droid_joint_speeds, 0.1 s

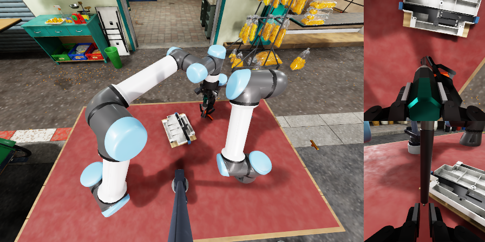R joints -3 32 94 62 66 11, 458 -209 107, -80 46 -38, 50 86 0, 12. L joints 48 31 56 87 90 -14, 437 -192 307, -1 -1 -100, 88 47 -1, 33. Camera -89 -5 852, 56 -4 -83, -6 -100 0

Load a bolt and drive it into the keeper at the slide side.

[0.00, 0.00, 0.00, 0.00, 0.00, 0.00, 0.85, 0.00, -0.02, -0.01, -0.02, 0.00, 0.00, 1.00]
